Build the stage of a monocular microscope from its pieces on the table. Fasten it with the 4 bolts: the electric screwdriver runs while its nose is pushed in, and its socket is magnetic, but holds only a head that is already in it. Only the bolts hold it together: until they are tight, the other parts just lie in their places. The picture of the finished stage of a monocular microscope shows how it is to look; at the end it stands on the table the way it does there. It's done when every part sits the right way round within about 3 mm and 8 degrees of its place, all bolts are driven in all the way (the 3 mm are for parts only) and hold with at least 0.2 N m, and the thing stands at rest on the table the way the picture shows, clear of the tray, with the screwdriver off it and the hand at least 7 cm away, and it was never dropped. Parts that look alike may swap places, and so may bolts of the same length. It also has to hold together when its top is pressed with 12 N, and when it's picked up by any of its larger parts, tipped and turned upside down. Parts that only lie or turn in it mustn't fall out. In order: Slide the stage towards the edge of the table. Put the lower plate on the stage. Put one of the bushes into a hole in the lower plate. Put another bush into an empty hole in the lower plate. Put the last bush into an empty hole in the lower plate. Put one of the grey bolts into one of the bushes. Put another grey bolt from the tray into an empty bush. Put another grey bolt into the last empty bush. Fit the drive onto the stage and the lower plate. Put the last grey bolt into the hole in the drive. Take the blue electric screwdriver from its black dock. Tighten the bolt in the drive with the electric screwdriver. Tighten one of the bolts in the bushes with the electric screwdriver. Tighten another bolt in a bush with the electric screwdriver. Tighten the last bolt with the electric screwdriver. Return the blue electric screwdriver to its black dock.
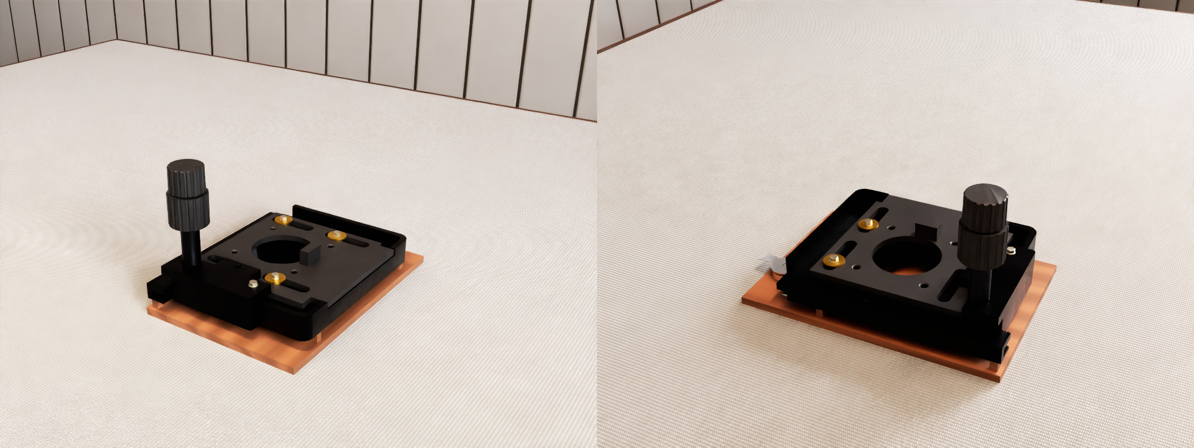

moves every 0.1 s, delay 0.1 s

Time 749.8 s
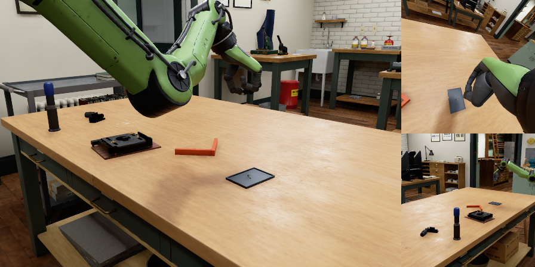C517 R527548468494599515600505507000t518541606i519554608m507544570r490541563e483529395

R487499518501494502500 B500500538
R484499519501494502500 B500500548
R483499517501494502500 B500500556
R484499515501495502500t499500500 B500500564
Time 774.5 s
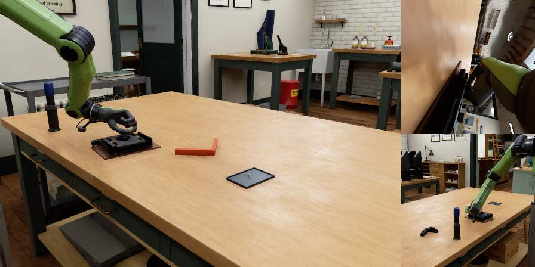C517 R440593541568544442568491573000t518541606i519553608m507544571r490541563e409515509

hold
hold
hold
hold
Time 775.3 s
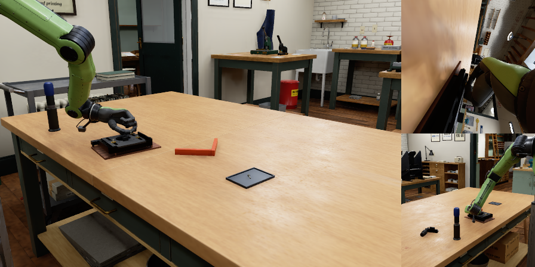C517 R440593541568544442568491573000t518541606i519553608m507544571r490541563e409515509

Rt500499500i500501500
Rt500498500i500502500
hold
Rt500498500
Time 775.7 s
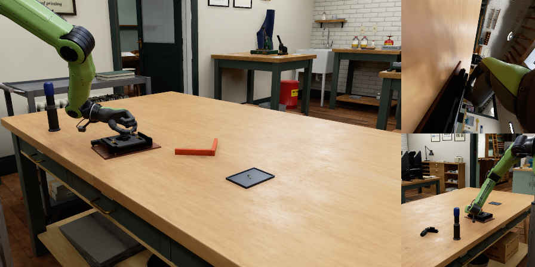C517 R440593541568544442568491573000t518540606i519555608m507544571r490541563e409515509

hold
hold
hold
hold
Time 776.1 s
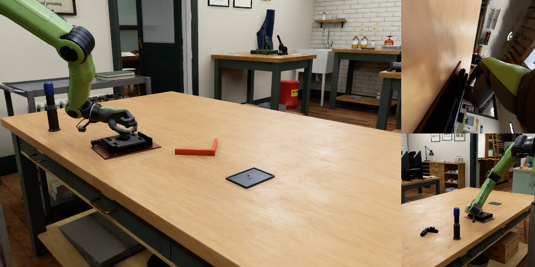C517 R440593541568544442568491573000t517538606i519555608m507544571r490541563e409515509

hold
hold
hold
hold
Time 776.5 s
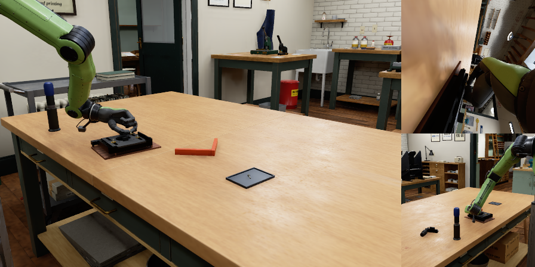C517 R440593541568544442568491573000t517538606i519555608m507544571r490541563e409515509

hold
hold
hold
hold
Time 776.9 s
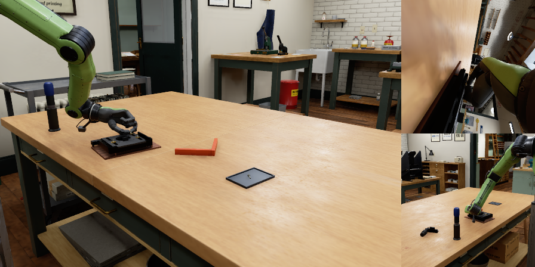C517 R440593541568544442568491573000t517538606i519555608m507544571r490541563e409515509

hold
hold
hold
hold
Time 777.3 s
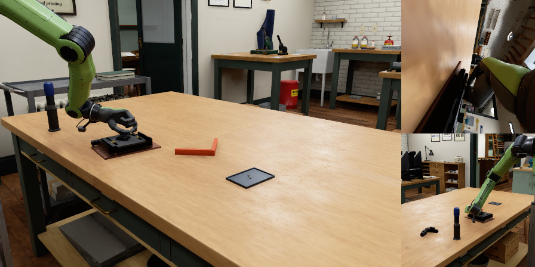C517 R440593541568544442568491573000t517538606i519555608m507544571r490541563e409515509

hold
hold
hold
hold
hold
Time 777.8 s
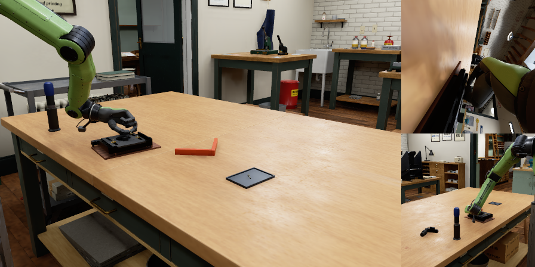C517 R440593541568544442568491573000t517538606i519555608m507544571r490541563e409515509

hold
hold
hold
hold
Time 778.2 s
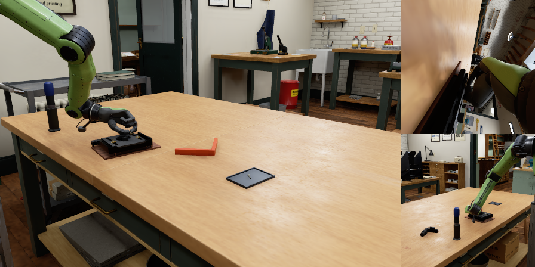C517 R440593541568544442568491573000t517538606i519555608m507544571r490541563e409515509

hold
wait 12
R500499499t500497500i499503500
hold
R500499500m500500501
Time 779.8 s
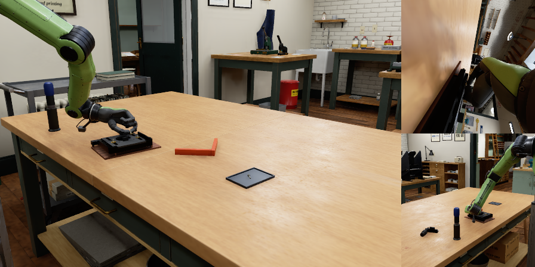C517 R440593541568544442568491573000t517537606i518557608m507544571r490541563e409515509

Ri500501500m500500502r500500502
Rt500496501i499504500m500500503
hold
Rt500497500
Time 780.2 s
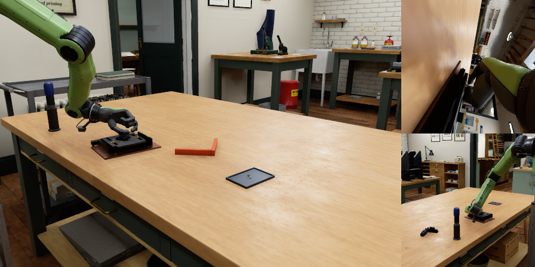C517 R440593541568544442568491573003t517534607i518560608m507544573r490541565e409515509

R499499500r500499501
Ri500501500
R498498501
R498497502500499500500
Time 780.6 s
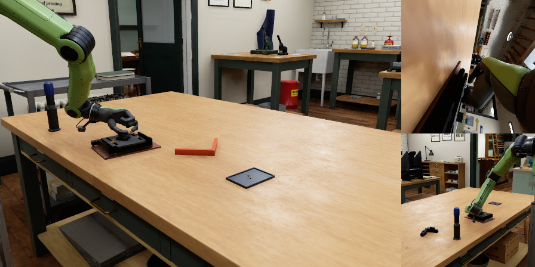C517 R440593541568544442568491573006t517532606i518562608m507544574r490540566e409515509

R497494503500497500500
R497492502500496500500
R498489501500495500500
R498489500500495500500
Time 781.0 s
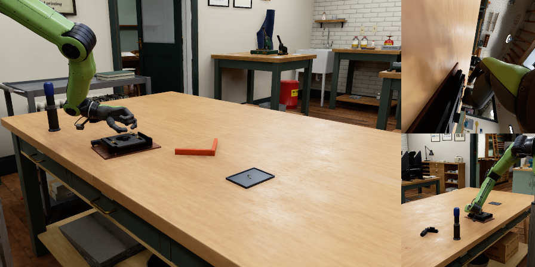C517 R439590542571544445565491576006t517532606i518563608m507544574r490540566e411512509

R499493500
hold
hold
hold
hold
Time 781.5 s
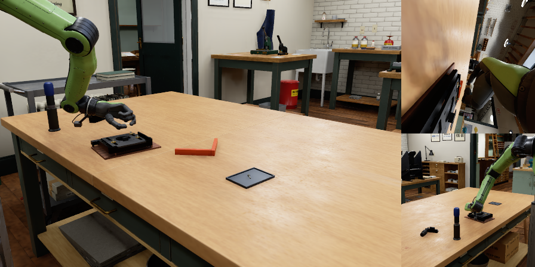C517 R439588542573544447562491578006t517532606i518563608m507544574r490540566e412510510

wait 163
R500498500500499500500
R500496500
R499495500500498500500
R499495500500498500500
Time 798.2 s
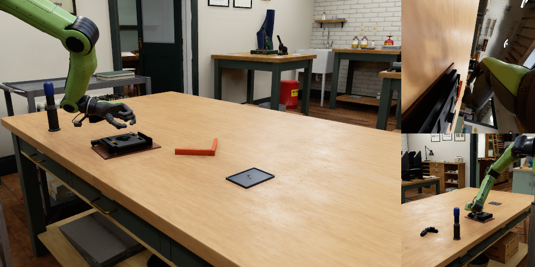C517 R439587542573544448561490579006t517532606i518563608m507544574r490540566e413508510

hold
hold
hold
hold
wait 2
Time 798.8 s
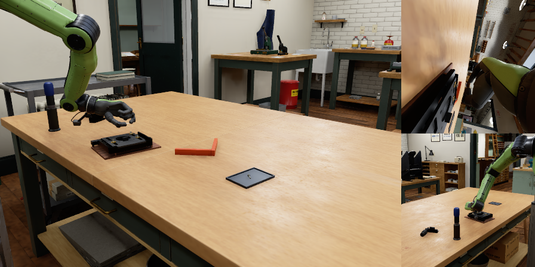C517 R439586542574544449560490580006t517532606i518563608m507544574r490540566e414508510

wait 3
Rt500501499i500498502
Rt501506494i499496510
Rt502510484i499488515
Rt503511480i500487513
hold
Rt501503490
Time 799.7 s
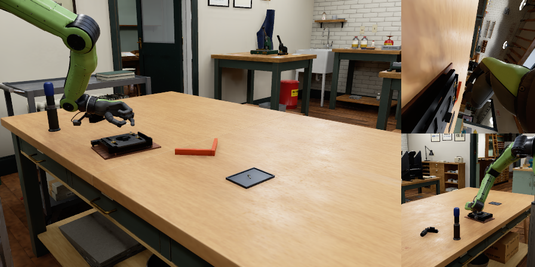C517 R439586542574544449560490580000t520543587i517551625m507544574r490540566e414508510

Rt501501494i500496499
Ri500499500
Rt501500497i500499500
hold
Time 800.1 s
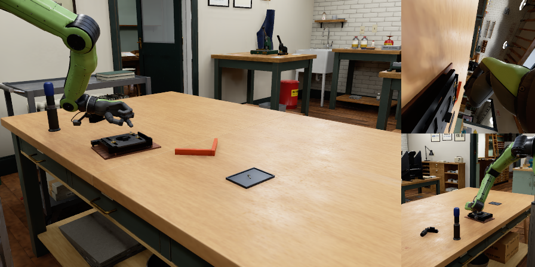C517 R439586542574544449560490580000t521544580i517548624m507544574r490540566e414508510

Rt500500499
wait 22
R500498499500499500500
R500492499500497500500
R500487500500494500500
R500488500500494500500
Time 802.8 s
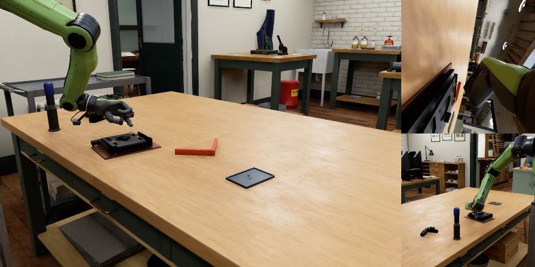C517 R439583542577544453556490582000t521544580i517548624m507544574r490540566e415504511

R500492499500496500500
R500496499
hold
R500499500500500500500
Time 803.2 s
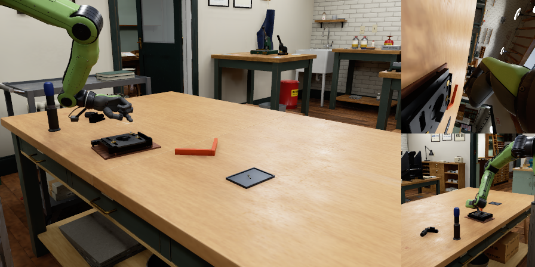C517 R439581542578544456553490584000t521544580i517548624m507544574r490540566e417501512

hold
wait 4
B501500498
R502501496500501500500 B505500489
R507502489500502499500 B511500474
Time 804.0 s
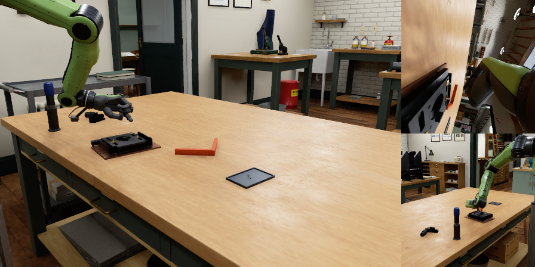C517 R440581541578544455554490584000t521544580i517548624m507544574r490540566e417501511

R513503480500504499500 B518499458
R515504474501504499500 B524499446
R514503472501505499500 B528498437
R510502476500504499500 B531498431
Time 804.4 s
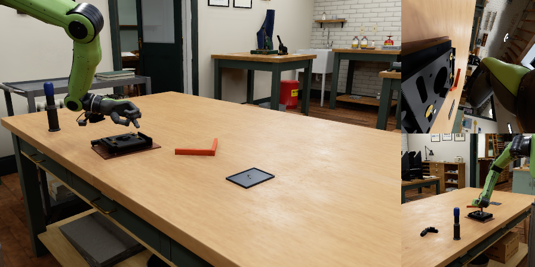C517 R452582515565543438572488568000t521544580i517548624m507544574r490540566e419500498

R506502480500503499500 B532498427
R502501488 B532498429
R501500495500501500500 B530498432
R500500503500500500500 B527498440
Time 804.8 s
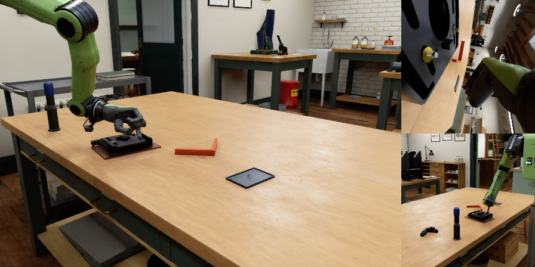C517 R454583495551543426585488552000t521544580i517548624m507544574r490540566e419499485

R499499512500499500500 B522499451
R499498520500497501500 B516499465
R498497527500496501500 B509500479
R498496530500495501500
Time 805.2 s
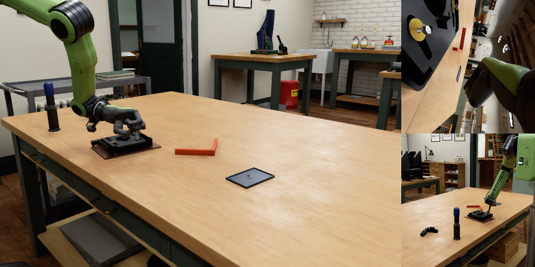C517 R454582493545543422589489545000t521544580i517548624m507544574r490540566e418500482

R498496529500495502500
R498497523
R498498513500498501500
R500499506
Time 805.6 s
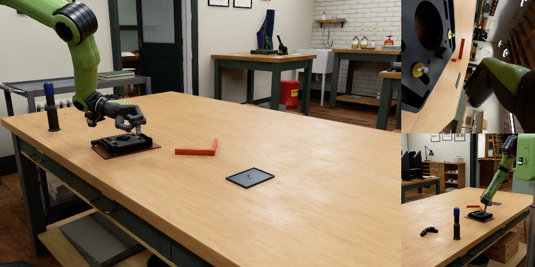C517 R453581503548544424586490549000t521544580i517548624m507544574r490540566e419501486

R500499502
hold
hold
hold
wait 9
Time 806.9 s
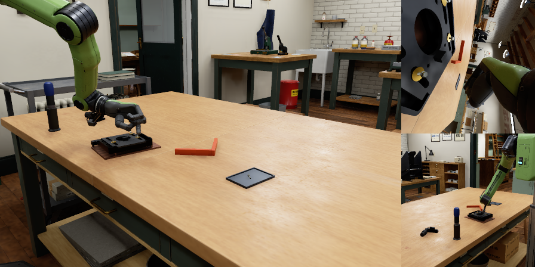C517 R453581503549544424586490550000t521544580i517548624m507544574r490540566e419501487

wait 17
R501500506501499501500
R504501515502496502500
R505502528503494503500
R504502540505492504500
R501502548506491505500
